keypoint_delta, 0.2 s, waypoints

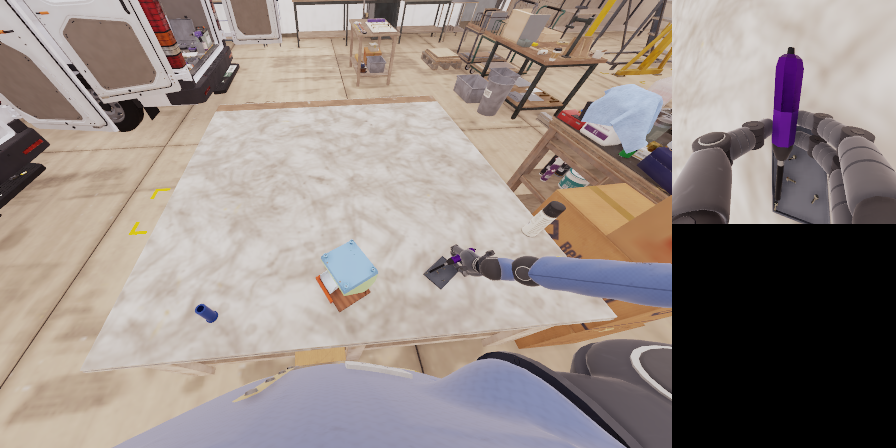R 540 891 506, 7 80 60, 48 50 -72, 24, tips 0 -23 176, 15 23 177, -15 22 178. Base. Head -4 51. Camera 952, 0 78 62, 100 1 0

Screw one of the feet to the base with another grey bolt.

R495502498509507489494492510t500528488i500476490m500476491 B500500500
